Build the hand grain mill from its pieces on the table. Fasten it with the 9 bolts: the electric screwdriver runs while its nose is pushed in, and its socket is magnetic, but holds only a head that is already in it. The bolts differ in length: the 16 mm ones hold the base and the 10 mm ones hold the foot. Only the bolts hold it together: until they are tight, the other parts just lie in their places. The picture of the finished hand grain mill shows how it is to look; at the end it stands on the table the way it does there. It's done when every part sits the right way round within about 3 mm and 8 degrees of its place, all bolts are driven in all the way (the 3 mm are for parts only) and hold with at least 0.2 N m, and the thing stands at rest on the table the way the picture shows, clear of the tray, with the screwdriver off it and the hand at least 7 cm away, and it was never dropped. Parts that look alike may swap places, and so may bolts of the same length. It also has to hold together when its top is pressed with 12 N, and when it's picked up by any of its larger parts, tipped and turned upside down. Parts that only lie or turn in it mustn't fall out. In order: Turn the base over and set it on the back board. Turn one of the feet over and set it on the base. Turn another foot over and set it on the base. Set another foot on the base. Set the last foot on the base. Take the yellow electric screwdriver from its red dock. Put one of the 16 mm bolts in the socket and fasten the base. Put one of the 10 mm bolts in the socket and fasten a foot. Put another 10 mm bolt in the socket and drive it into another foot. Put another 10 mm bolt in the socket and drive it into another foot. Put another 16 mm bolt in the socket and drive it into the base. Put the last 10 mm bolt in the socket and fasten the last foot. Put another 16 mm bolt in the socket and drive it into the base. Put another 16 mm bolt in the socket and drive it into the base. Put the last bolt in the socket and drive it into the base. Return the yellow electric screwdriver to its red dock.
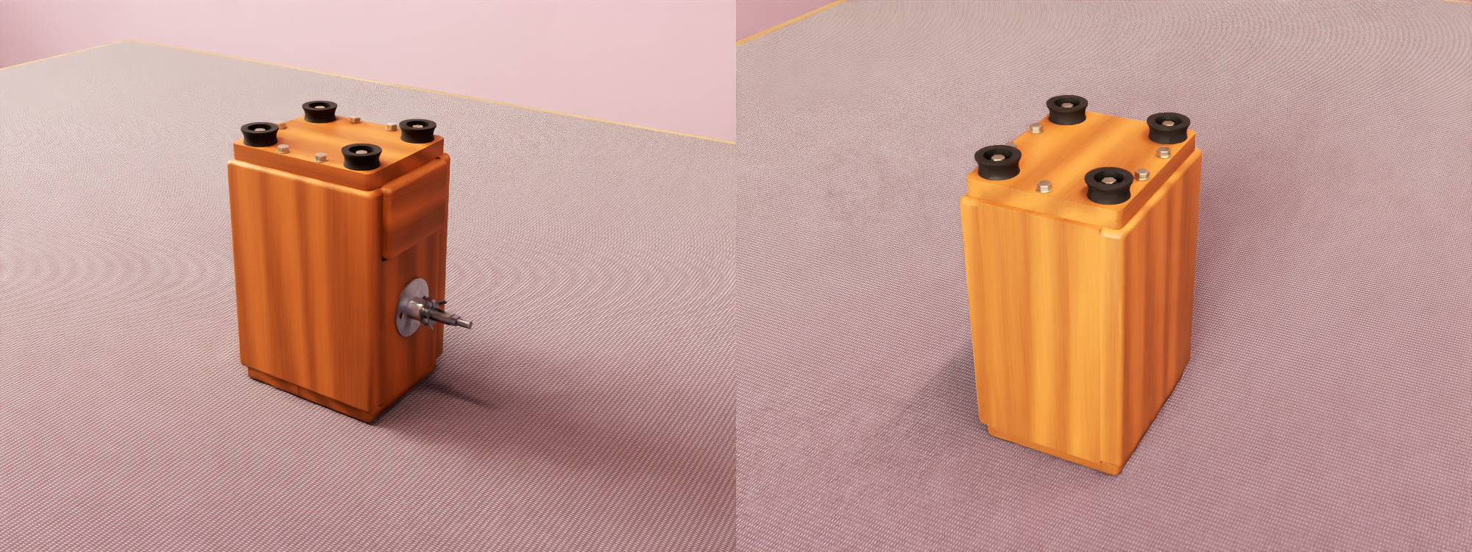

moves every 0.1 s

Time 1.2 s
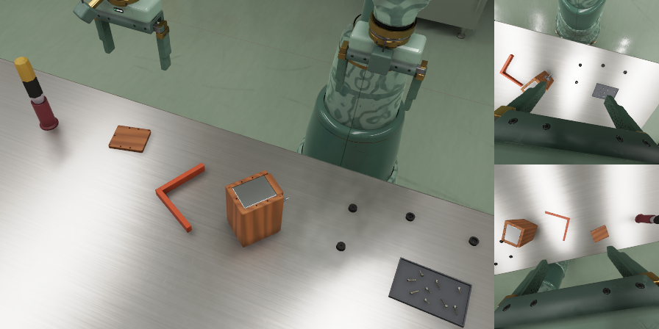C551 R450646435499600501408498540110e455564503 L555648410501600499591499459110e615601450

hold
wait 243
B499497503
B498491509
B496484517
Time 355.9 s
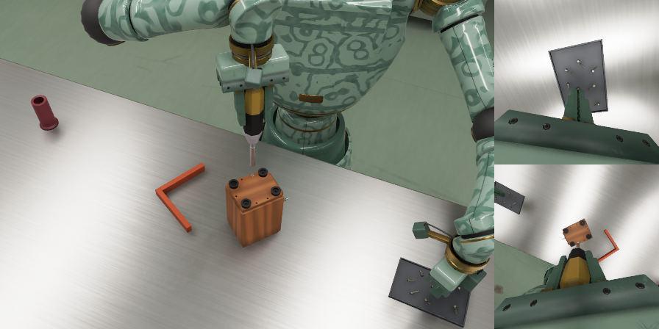C551 R504655402502599488403499476034e440625438 L593725352494600496576507565002e627679420

L494478506496488511500
L488480512496487512500
L483482519497487513500
L478486522498487514500
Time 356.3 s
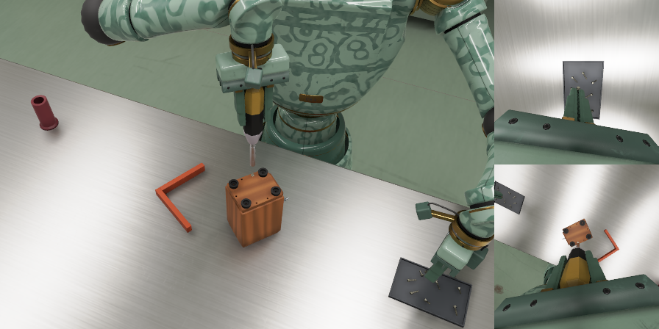C551 R504655402502599488403499476034e440625438 L588717358478597488560523577002e635681425

L477488523498487514500e512514519
L476490524499487515500
L476491524499488515500
L474492523499488515500
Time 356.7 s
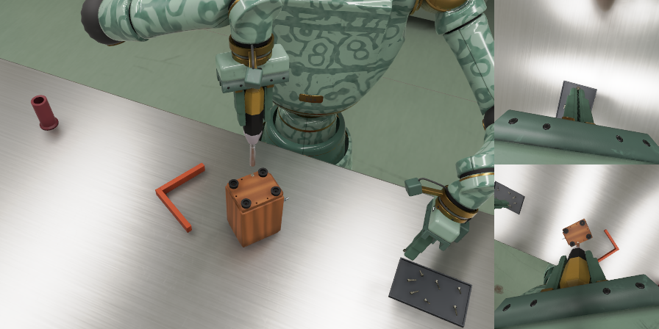C551 R504655402502599488403499476034e440625438 L578713367462590480539535585002e640687433

L474492523500488515500
L474492523501489515500
R501498501 L475492523501489515500e499518521
R503498501 L475492523501489516500
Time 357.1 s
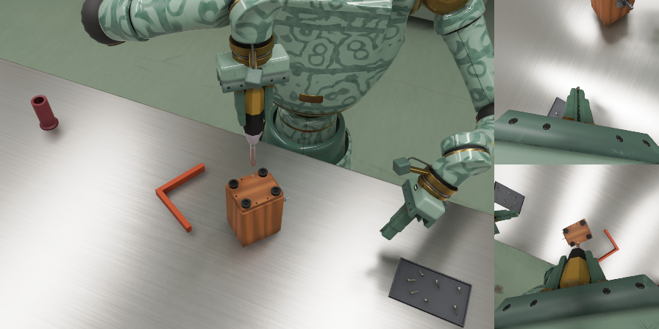C551 R504655402502599488403499476034e440625438 L569710376449582474518540590002e641693441

R508497501 L474492522502490516500
R515496501 L474491522502490516500
R522495501e518496490 L474491521502491516500
R527495502 L474492521503491517500
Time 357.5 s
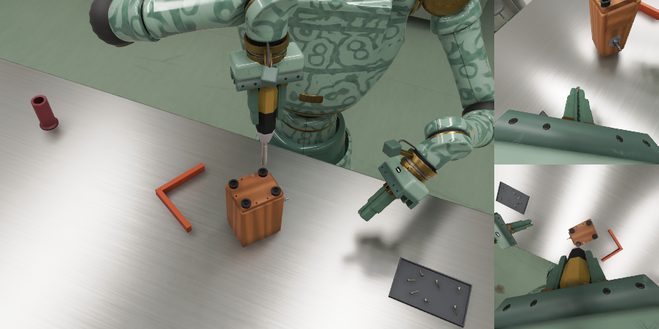C551 R511654402502599488403499476034e444624435 L557706386434568468493537592002e639700450

R531496502 L473491520504491517500e481521527
R531498502 L473491520504492517500
R528500502499500500500 L472490520504492517500
R523501502 L472490520504493517500
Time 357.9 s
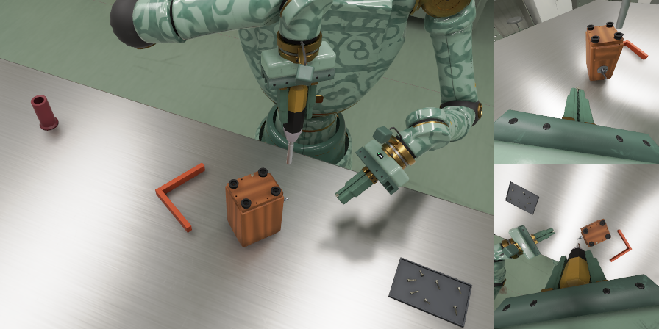C551 R523654403502599488403499476034e454622431 L546703394423553463474527593002e631708462

R515502502 L472489520504493517500
R509502501 L471489518504494517500
L471489517505495517500e463513533
R501499501 L471489515505496517500e454511537
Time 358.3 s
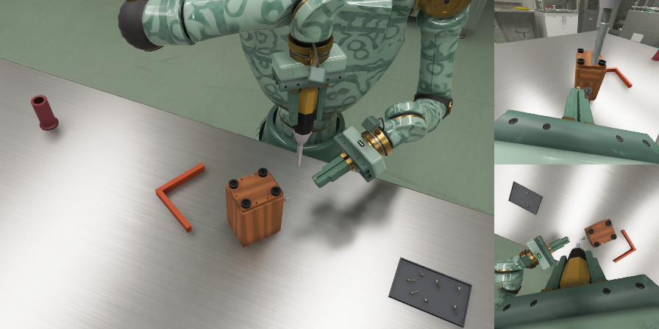C551 R527655403502599488403499476034e458622429 L534699402416536460461513591002e619714474

L474489513505496516500
L479490510504496512500
L486493507503498508500
L491495504501499506500
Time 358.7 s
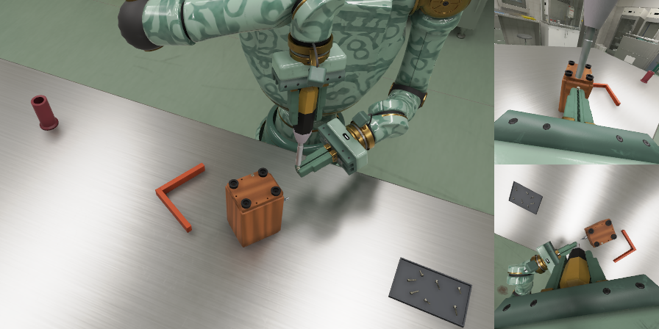C551 R527655403502599488403499476034e458622429 L526695405413524457456501590002e606716485

L496498503
L499499502
hold
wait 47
R500499502
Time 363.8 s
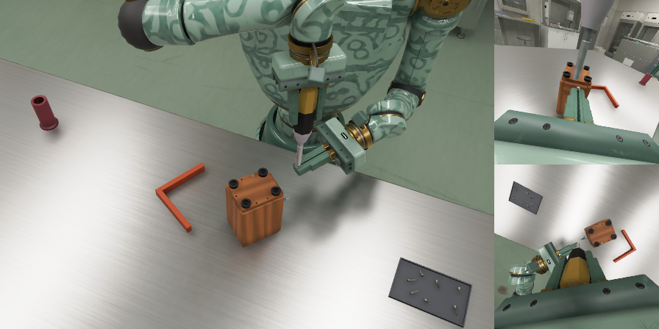C551 R527655403502599488403499476034e458622429 L526695406413523457456500590002e605716486

R500500505
R499502506e499504499
R499505506
R499507504
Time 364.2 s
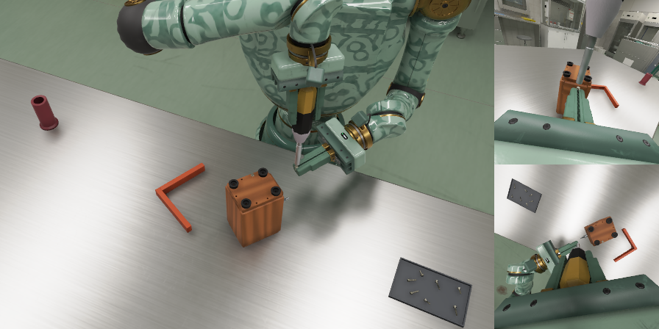C551 R526657405502599488403499476034e457624429 L526695406413523457456500590002e605717486

R500504503 L500498500
R500503502
R500503501
R500505500
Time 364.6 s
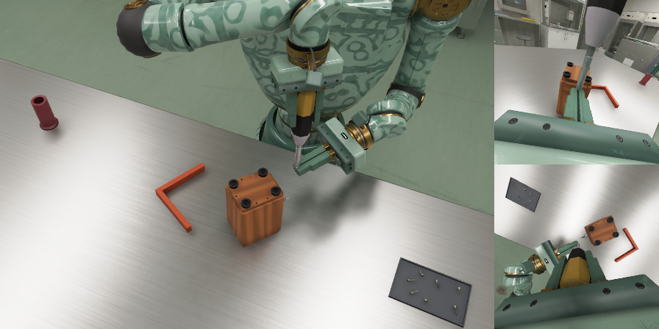C551 R526659405502599487403499476034e457625429 L526695405413523457456500590002e605717485

R500505501
R500505501 L499497501499500502500
R500505501 L499496501498500504500
R500504501 L499496501496500508500
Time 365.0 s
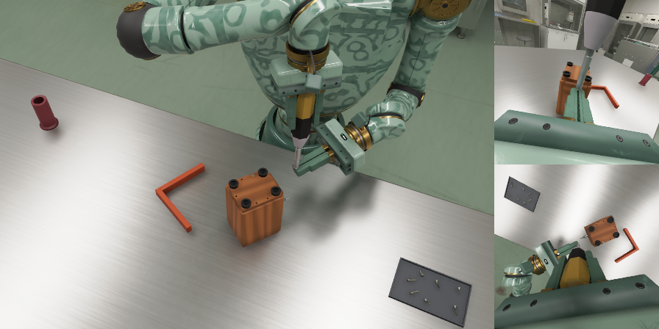C551 R526661405502599487403499476034e456626429 L525696406412521457456500590001e605717486

L499496500494500512500
L498497500493500513500
L499497500494500511500
R501501501 L499497500496500508500
